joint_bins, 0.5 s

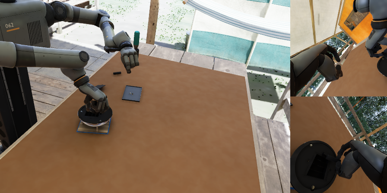R joints 88 50 -90 104 -131 65 -114, 561 -41 854, 13 -22 -97, 96 28 6, 2, tips 17 32 107, 25 56 109, 6 45 63, -14 42 56. L joints 23 76 -36 123 36 -9 32, 598 148 984, 53 -39 -75, -51 56 -65, 1, tips 17 -34 108, 25 -59 109, 6 -44 75, -13 -40 67. Torso joints 584. Base. Camera 1069 -657 1478, -36 76 -55, 87 49 10

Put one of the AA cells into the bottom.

125 113 125 129 116 142 148 0 128 128 128 128 128 128 128 128 128 128 128 128 128 128 128 128 128 128 128 3 128 128 128 128 128 128 128 128 128 128 128 128 128 128 128 128
